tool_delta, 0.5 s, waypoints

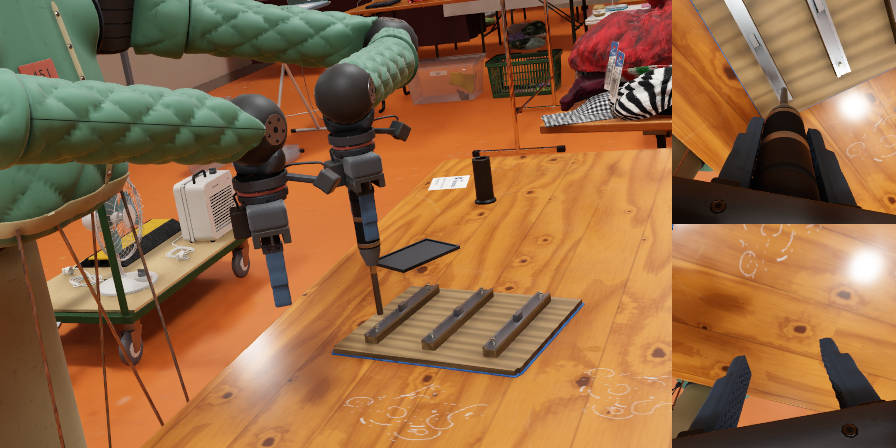R -140 434 1206, 0 100 0, 13 0 -99, 60. L -23 447 1446, 1 100 1, 29 0 -96, 35. Camera 635, -4 29 96, 99 15 0

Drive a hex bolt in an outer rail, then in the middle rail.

R500500500500500500500 L501501502501500500490
